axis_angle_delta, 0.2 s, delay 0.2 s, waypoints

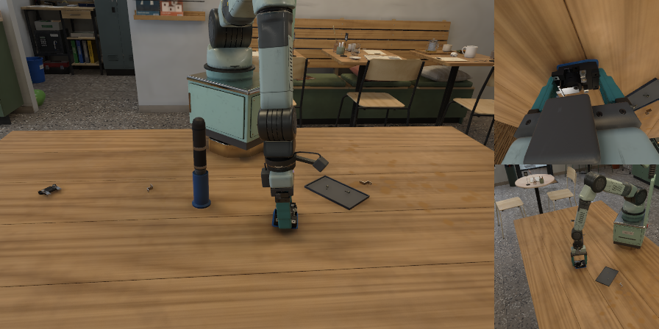R 256 376 26, -8 13 -99, -85 -53 0, 77. Camera 868 742 508, -70 -55 -45, -63 77 3

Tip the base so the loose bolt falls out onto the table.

position: -0.3 2.7 0.5; rotation: -0.87 -0.50 -0.01 9.4; gripper: 6.7
